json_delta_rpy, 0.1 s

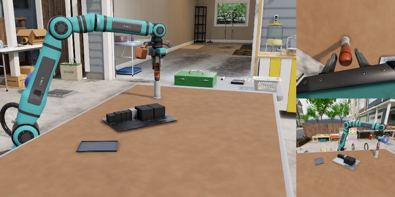R 683 454 186, 0 0 -100, 79 -61 0, 56. Camera 1116 -1372 475, -25 94 -25, 97 26 0

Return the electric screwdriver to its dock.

{"arm": {"position": {"x": 0.0, "y": 0.1, "z": 13.6}}}
